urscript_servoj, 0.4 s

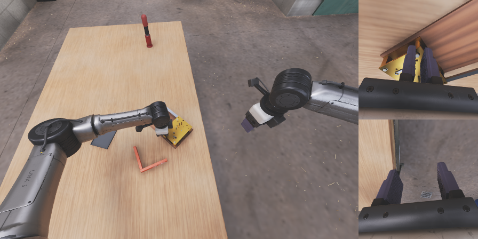R joints 103 55 -103 119 95 -84 -145, 451 -251 271, 0 0 -100, 46 -89 0, 60. L joints 67 27 -91 95 68 -80 -13, 498 90 59, 0 0 -100, 99 12 0, 12. Torso joints 333. Base. Head 2 62. Camera 224 2 704, 47 2 -88, 3 -100 0
servoj([1.7892, 0.9639, -1.8047, 2.0767, 1.6562, -1.4640, -2.5250]) # right
rq_move(93) # right
servoj([1.1738, 0.4794, -1.5912, 1.6617, 1.1949, -1.4048, -0.2348]) # left
rq_move(221) # left
set_torso([0.333])
set_base([0.000, 0.000, 0.0000])
set_head([0.0348, 1.0833])

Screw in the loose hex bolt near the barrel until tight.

servoj([1.7881, 0.9643, -1.8054, 2.0773, 1.6553, -1.4633, -2.5243]) # right
servoj([1.0860, 0.4756, -1.4713, 1.6594, 1.1309, -1.4860, 0.6733]) # left
set_base([0.000, 0.000, -0.0001])
set_head([0.0323, 1.0820])
